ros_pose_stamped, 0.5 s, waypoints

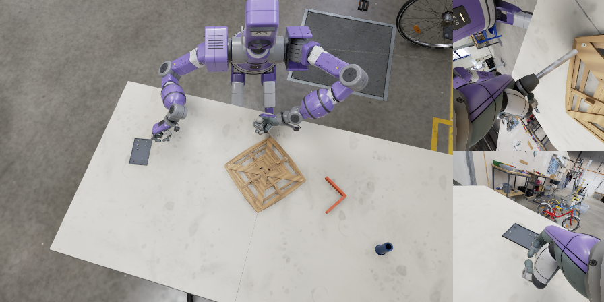R 402 -479 56, 29 -1 -96, 0 -100 1, 0, tips 18 36 106, 18 58 108, 7 43 74, -10 40 66. L 408 -14 154, 59 -73 -34, 80 48 35, 0, tips 35 -64 103, 20 -37 68, 5 -36 68, -9 -33 61. Base. Camera 1170 -88 1689, -40 -4 -92, -1 100 -3
right_pose: {position: {x: 0.4020, y: -0.4786, z: 0.0560}, orientation: {x: 0.989, y: -0.001, z: 0.147, w: 0.004}}
right_gripper: {position: 0.0000}
right_thumb: {thumb_x: 0.0175, thumb_y: 0.0358, thumb_z: 0.1063}
right_index: {index_x: 0.0183, index_y: 0.0578, index_z: 0.1079}
right_middle: {middle_x: 0.0066, middle_y: 0.0434, middle_z: 0.0741}
right_ring: {ring_x: -0.0100, ring_y: 0.0403, ring_z: 0.0660}
left_pose: {position: {x: 0.4079, y: -0.0143, z: 0.1536}, orientation: {x: 0.487, y: 0.659, z: -0.146, w: 0.554}}
left_gripper: {position: 0.0000}
left_thumb: {thumb_x: 0.0354, thumb_y: -0.0636, thumb_z: 0.1025}
left_index: {index_x: 0.0201, index_y: -0.0370, index_z: 0.0682}
left_middle: {middle_x: 0.0055, middle_y: -0.0359, middle_z: 0.0678}
left_ring: {ring_x: -0.0091, ring_y: -0.0335, ring_z: 0.0613}
base: {forward: 0.0000, left: 0.0000, turn_left: 0.000}

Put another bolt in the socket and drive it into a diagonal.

right_pose: {position: {x: 0.3898, y: -0.5393, z: 0.0512}, orientation: {x: 0.974, y: -0.189, z: 0.121, w: 0.024}}
right_thumb: {thumb_x: 0.0173, thumb_y: 0.0361, thumb_z: 0.1062}
right_index: {index_x: 0.0182, index_y: 0.0575, index_z: 0.1076}
right_middle: {middle_x: 0.0057, middle_y: 0.0433, middle_z: 0.0737}
right_ring: {ring_x: -0.0100, ring_y: 0.0402, ring_z: 0.0658}
left_pose: {position: {x: 0.4078, y: -0.0143, z: 0.1539}, orientation: {x: 0.488, y: 0.661, z: -0.146, w: 0.552}}
left_thumb: {thumb_x: 0.0340, thumb_y: -0.0643, thumb_z: 0.1023}
left_index: {index_x: 0.0201, index_y: -0.0460, index_z: 0.0552}
left_middle: {middle_x: 0.0051, middle_y: -0.0447, middle_z: 0.0605}
left_ring: {ring_x: -0.0100, ring_y: -0.0411, ring_z: 0.0538}
base: {forward: 0.0001, left: 0.0001, turn_left: 0.000}
